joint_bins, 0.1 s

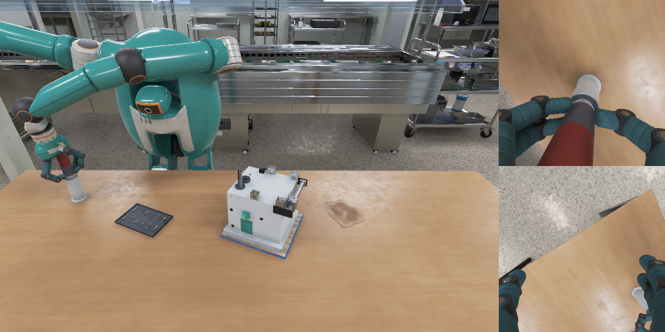R joints 91 109 -81 93 -73 84 32, 391 -552 245, 0 -1 -100, -88 48 -1, 126, tips 0 -75 146, 12 74 147, -12 73 147. L joints 125 -18 -107 44 -47 72 49, 318 -261 99, -13 6 -99, 88 -45 -14, 22, tips 0 20 128, 12 -17 130, -12 -21 129. Torso joints 457. Base. Camera 1057 323 607, -84 0 -54, 0 100 0

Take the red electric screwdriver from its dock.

128 128 128 128 128 128 128 254 128 128 128 128 128 128 128 127 128 128 128 128 128 128 128 128 14 128 128 128 128 128 128 128 128 128 128 128 128 128
